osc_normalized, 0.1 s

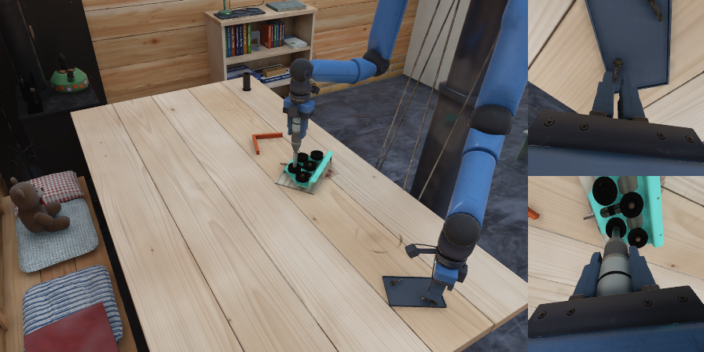R 437 -207 193, 1 0 -100, -50 86 0, 36. L 420 438 44, 1 0 -100, -81 -59 -1, 13. Base. Camera 1120 784 891, -39 -70 -60, -88 48 1

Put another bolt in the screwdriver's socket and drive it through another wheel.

[0.000, 0.000, 0.000, 0.000, 0.000, 0.000, 1.00, 0.000, 0.000, 0.000, 0.000, 0.000, 0.000, 0.73, 0.000, 0.000, 0.000]
